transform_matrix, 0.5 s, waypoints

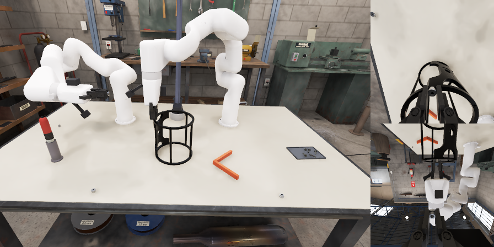R 431 -284 306, 0 100 0, -100 0 0, 10. L 411 -86 220, 0 0 -100, -100 0 0, 15. Camera 1145 40 559, -89 1 -46, 0 100 3
right matrix: 0.001 -1.000 -0.001 0.431 0.000 -0.001 1.000 -0.284 -1.000 -0.001 0.000 0.306; gripper: 0.010
left matrix: -0.002 -1.000 0.001 0.411 -1.000 0.002 -0.001 -0.086 0.001 -0.001 -1.000 0.220; gripper: 0.015

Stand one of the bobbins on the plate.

right gripper: 0.000
left matrix: -0.002 -1.000 0.001 0.411 -1.000 0.002 -0.001 -0.087 0.001 -0.001 -1.000 0.220; gripper: 0.030
